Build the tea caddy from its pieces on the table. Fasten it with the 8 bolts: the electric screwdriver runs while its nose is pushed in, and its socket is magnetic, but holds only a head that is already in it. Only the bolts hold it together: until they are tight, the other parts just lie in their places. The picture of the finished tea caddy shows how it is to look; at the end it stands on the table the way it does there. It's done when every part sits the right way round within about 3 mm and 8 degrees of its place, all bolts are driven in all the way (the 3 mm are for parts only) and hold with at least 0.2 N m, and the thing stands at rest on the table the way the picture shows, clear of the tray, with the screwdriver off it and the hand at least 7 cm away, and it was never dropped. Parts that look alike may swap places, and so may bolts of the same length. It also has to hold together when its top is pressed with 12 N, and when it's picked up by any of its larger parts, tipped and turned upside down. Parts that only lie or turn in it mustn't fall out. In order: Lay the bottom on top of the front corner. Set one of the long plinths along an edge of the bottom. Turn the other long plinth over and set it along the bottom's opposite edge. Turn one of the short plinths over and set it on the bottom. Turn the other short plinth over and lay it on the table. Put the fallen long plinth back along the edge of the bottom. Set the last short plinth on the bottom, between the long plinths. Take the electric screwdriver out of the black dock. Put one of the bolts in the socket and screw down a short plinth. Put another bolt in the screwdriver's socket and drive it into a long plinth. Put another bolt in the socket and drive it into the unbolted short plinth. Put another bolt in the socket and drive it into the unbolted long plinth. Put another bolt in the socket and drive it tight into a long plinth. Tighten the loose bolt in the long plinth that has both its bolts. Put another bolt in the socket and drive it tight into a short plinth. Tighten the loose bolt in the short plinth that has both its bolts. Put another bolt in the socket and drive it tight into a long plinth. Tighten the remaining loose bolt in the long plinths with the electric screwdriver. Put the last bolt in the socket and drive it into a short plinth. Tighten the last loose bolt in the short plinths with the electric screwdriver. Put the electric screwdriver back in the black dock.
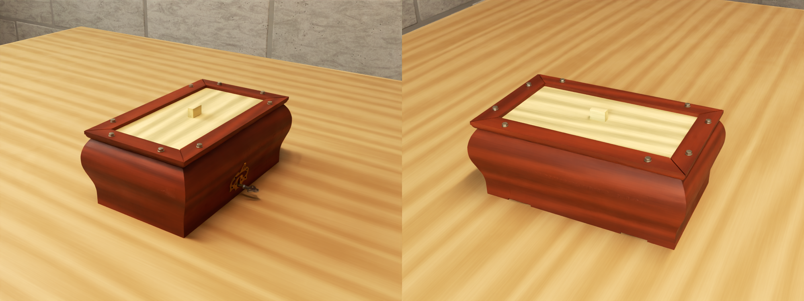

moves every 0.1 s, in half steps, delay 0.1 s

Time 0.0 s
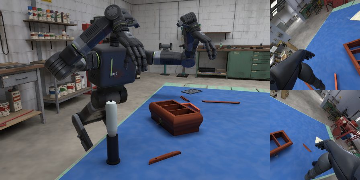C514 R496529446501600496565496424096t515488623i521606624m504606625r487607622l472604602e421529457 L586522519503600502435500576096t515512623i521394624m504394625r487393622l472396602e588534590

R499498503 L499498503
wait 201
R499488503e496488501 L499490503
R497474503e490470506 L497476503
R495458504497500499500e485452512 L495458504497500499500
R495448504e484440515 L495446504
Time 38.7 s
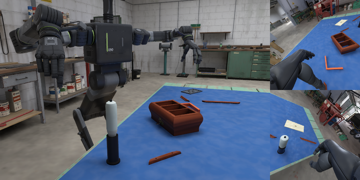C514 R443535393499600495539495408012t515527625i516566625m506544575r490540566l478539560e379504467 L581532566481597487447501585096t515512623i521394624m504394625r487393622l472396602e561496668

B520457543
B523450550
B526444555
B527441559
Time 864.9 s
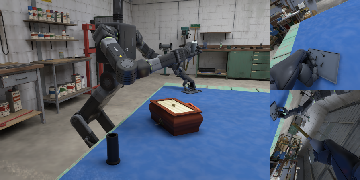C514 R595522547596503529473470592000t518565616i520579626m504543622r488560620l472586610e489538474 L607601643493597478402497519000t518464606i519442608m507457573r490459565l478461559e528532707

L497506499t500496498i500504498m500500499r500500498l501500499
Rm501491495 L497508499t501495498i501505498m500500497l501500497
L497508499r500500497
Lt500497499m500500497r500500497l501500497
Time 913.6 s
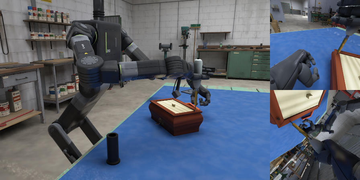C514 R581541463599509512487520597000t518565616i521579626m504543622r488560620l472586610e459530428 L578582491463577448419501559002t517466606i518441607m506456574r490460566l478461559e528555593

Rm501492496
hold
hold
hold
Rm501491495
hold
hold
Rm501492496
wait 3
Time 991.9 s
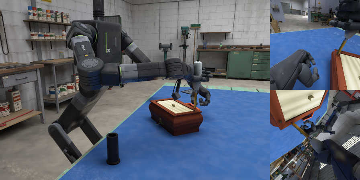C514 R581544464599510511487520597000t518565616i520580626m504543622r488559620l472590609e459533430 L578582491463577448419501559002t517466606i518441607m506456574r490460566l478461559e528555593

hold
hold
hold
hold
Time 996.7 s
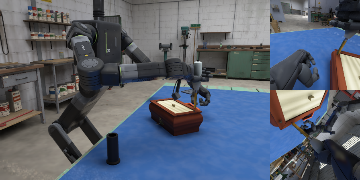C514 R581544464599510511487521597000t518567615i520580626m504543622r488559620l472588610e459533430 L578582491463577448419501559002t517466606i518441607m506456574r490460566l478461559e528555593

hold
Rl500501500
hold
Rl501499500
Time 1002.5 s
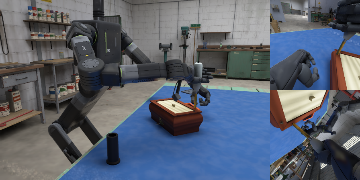C514 R581545463599511511487520597000t518567615i521580626m504542621r488559620l473579609e460533430 L578582491463577448419501559002t517466606i518441607m506456574r490460566l478461559e528555592

hold
hold
hold
hold
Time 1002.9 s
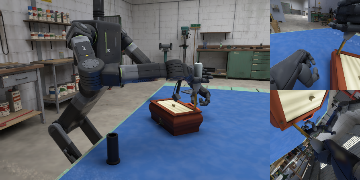C514 R581545463599511511487520597000t518567615i521580626m504542621r488559620l473579609e460533430 L578582491463577448419501559002t517466606i518441607m506456574r490460566l478461559e528555592

hold
hold
hold
hold
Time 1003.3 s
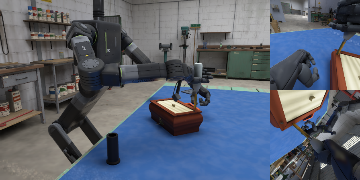C514 R581545463599511511487520597000t518567615i521580626m504542621r488559620l473579609e460533430 L578582491463577448419501559002t517466606i518441607m506456574r490460566l478461559e528555592

hold
hold
hold
hold
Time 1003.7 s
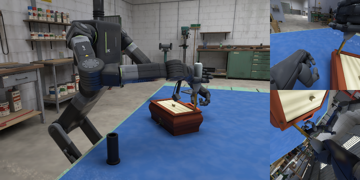C514 R581545463599511511487520597000t518567615i521580626m504542621r488559620l473579609e460533430 L578582491463577448419501559002t517466606i518441607m506456574r490460566l478461559e528555592

hold
hold
hold
hold
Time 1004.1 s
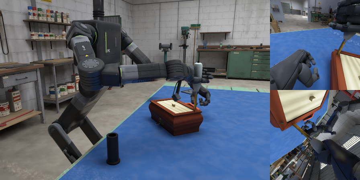C514 R581545463599511511487520597000t518567615i521580626m504542621r488559620l473579609e460533430 L578582491463577448419501559002t517466606i518441607m506456574r490460566l478461559e528555593

hold
hold
hold
hold
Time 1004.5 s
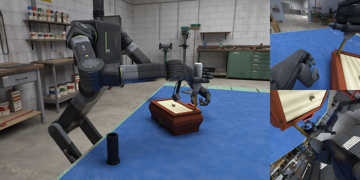C514 R581545463599511511487520597000t518567615i521580626m504542621r488559620l473579609e460533430 L578582491463577448419501559002t517466606i518441607m506456574r490460566l478461559e528555592

hold
hold
hold
hold
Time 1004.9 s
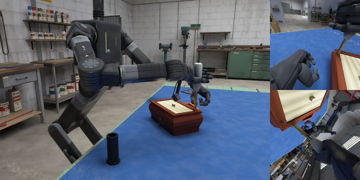C514 R581545463599511511487520597000t518567615i521580626m504542621r488559620l473579609e460533430 L578582491463577448419501559002t517466606i518441607m506456574r490460566l478461559e528555592

hold
hold
hold
hold
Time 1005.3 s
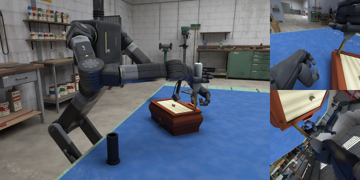C514 R581545463599511511487520597000t518567615i521580626m504542621r488559620l473579609e460533430 L578582491463577448419501559002t517466606i518441607m506456574r490460566l478461559e528555592

hold
R498502501
R496498501
R496494501
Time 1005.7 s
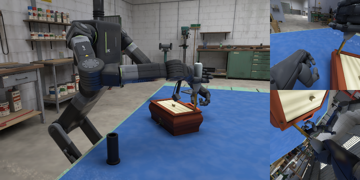C514 R581545463599511511487520597000t518567615i521580626m504542621r488559620l473579609e459533430 L578582491463577448419501559002t517466606i518441607m506456574r490460566l478461559e528555592

R497490503
R497484503
R494476502
R494470502
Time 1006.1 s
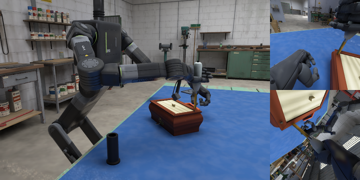C514 R581543463599510511487521597000t518567615i521579626m504542621r488559620l473579609e459532429 L579582491463577448419501559002t517466606i518441607m506456574r490460566l478461559e528555593

R495474504i499494500
R498478505
R500484504
R500490504
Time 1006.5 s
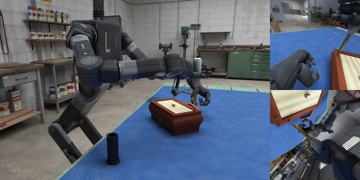C514 R581539464599510511487521597000t518567615i520580626m504542621r488559620l473579609e459530428 L578582491463577448419501559002t517466606i518441607m506456574r490460566l478461559e528555593

hold
R499494503
hold
hold
Ri501493500
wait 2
Ri500494500
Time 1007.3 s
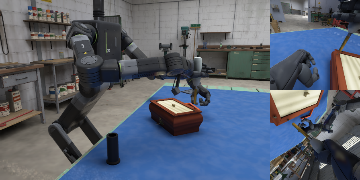C514 R581539464599510511487521597000t518567615i520579626m504542622r488559620l473579609e459530428 L578582491463577448419501559002t517466606i518441607m506456574r490460566l478461559e528555593

hold
hold
hold
hold
hold
hold
hold
hold
hold
hold
hold
hold
hold
hold
hold
hold
hold
hold
hold
hold
hold
hold
hold
hold
hold
hold
hold
hold
hold
hold
hold
hold
hold
hold
Rt501520486
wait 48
Rt502521486
hold
Rt502521485
Rm501492496
hold
hold
hold
hold
L499496503502500499500
L500492511511500496500
R499494503 L498486522520498490500
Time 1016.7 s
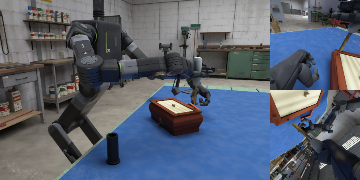C514 R581539464599510511487521597000t518567615i520579626m505543622r488559620l473579609e459530428 L579581492464579450419500559002t517466606i518441607m506456574r490460566l478461559e529554593

R497486503 L499480541525498488500
R498474507501500502500 L500476562525496488500
R498464516503500503500 L504470582527494487500
R497458531507498502500 L503468597527494487500
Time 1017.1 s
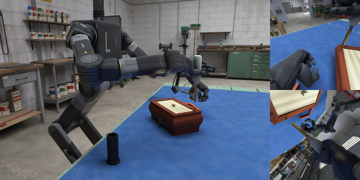C514 R581535465599510511487520597000t518567615i520579626m505543622r488559620l473579609e459528427 L579578503473590465417497556002t517466606i518441607m506456574r490460566l478461559e531553601

R495462553511496502500 L501464603525496488500
R494468573517494504500 L500462607524496489500
R492476586519494505500e520510514 L502462606522496490500
R493482593522492507500 L503462608520494490500
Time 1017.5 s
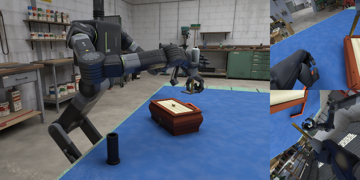C514 R580529478598511516483509598000t518567615i520579626m505543622r488559620l473579609e462528428 L580571524482596479415495552002t517466606i518441607m506456574r490460566l478461559e533549616

R492486595522492507500 L502464606516494492500
R491484593521492505500 L500466607514494491500e494470584
R490482596521492505500 L501470609512496491500
R492480595522492507500 L501472609509496495500
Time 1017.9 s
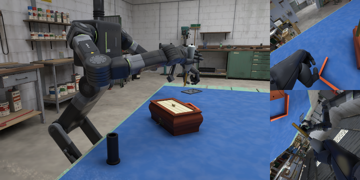C514 R579527497597511523478494597000t518567615i520579626m505543622r488559620l473579609e467531432 L580565545490599488412497548002t517466606i518441607m506456574r490460566l478461559e531543633

R494480596522492507500 L503476608505494496500
R495482594521494505500 L504478606501494497500
R494484584519494505500 L506476605499494498500
R492484567517494504500 L504474606497494499500
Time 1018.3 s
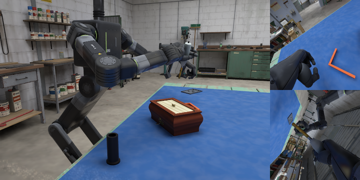C514 R578524516595511529474479594000t518567615i520579626m505543622r488559620l473579609e474532438 L582560567493599490410498544002t517466606i518441607m506456574r490460566l478461559e524536651

R490486547511496502500 L502476611496494500500
R492492529507498502500 L500480611492494501500
R494494513 L502480611490494502500
L503482604488494502500
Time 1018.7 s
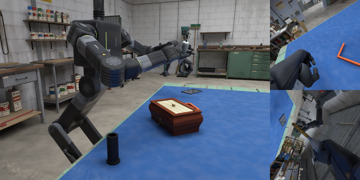C514 R577523524595510531473473592000t518567615i520579626m505543622r488559620l473579609e477533440 L582556590493598484408500540002t517466606i518441607m506456574r490460566l478461559e512522669

Rm501491495 L504482588486494503500
L503484570485496506500
L502488551481498507500
L503492535479498508500
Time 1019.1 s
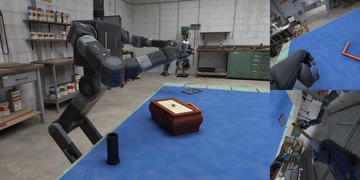C514 R577523524594510531472473592000t518567615i520579626m505542622r488559620l473579609e477533440 L583553606490596473407501537002t517466606i518441607m506456574r490460566l478461559e505500677

L503494518
hold
hold
hold
hold
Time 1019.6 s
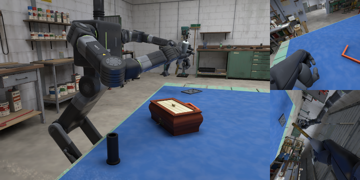C514 R577523524595510531472473592000t518567615i520579626m505542622r488559620l473579609e477533440 L584553608488594468407501537002t517466606i518441607m506456574r490460566l478461559e505495677

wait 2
Ri501494500 B500502500
B502509500
B504521500
B507533500
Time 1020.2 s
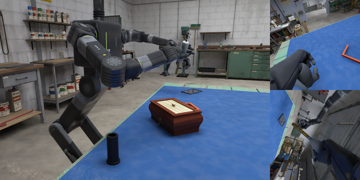C514 R578522526595509531472473592000t518567615i521579626m505542622r488559620l473579609e479533444 L585552610489594468407501537002t517466606i518441607m506456574r490460566l478461559e507495681

L504502509 B509543500
B510549501
B510553501
B510553500
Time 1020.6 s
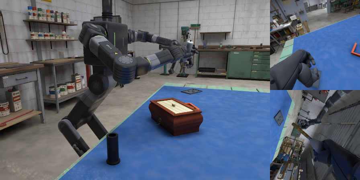C514 R591523546594510531472473592000t518567615i521579626m505542622r488559620l473579609e491533462 L597553630488594468407501536002t517466606i518441607m506456574r490460566l478461559e518494698

B510549500
B509543500
B507533500
B505522500
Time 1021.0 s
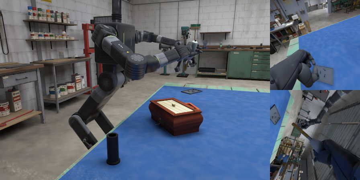C514 R601523562594510531472473592000t518567615i521579626m505542622r488559620l473579609e500533477 L608553646488594468407501536002t517466606i518441607m506456574r490460566l478461559e528494714

B502510500
hold
hold
L497498499
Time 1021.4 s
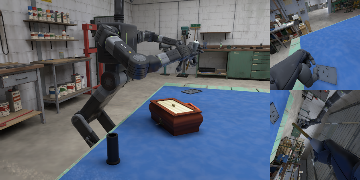C514 R601522563595510531472473592000t518567615i521579626m505542622r488559620l473579609e501533479 L608552647488594468407501537002t517466606i518441607m506456574r490460566l478461559e529494717

hold
hold
hold
hold
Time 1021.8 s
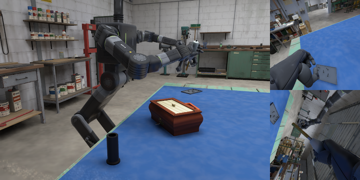C514 R602523564594510531472473592000t518567615i521579626m505542622r488559620l473579609e502533480 L609553648488594468407501536002t517466606i518441607m506456574r490460566l478461559e529494717

Ri499494500
hold
hold
hold
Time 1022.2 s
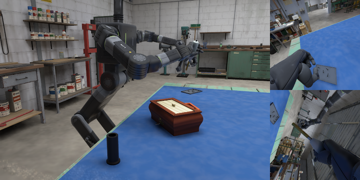C514 R602523563594510531472473592000t518567615i520579626m505542622r488559620l473579609e502533480 L609553648488594468407501537002t517466606i518441607m506456574r490460566l478461559e529494717

hold
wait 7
Ri501494500
R497496497 L497498499500502500500t500502500i500498500
R495494493 L499502496500508500500
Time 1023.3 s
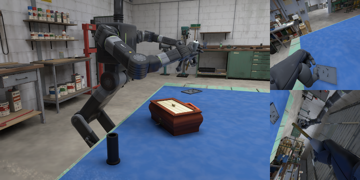C514 R602523563594510531472473592000t518567615i521579626m505542622r488559620l473579609e502533480 L609553648488594468407501537002t517466606i518441607m506456574r490460566l478461559e529495717

R494490485 L500506494502518499500
R489492470 L501512491504534499500
R480496454m501491495 L501518487504550499500
R473504442 L503526480504560499500
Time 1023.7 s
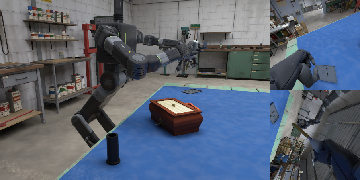C514 R600522560594510531472473592000t518567615i521579626m505542622r488559620l473579609e498533477 L609555647483594472415500552005t517467606i518439607m506456574r490460566l478461559e532514714

R475506439501498502500 L501530476504562499500
R481506450 L501534476503564497500
R488502468 L500536477503564497500
R494500485 L500538478503564497500
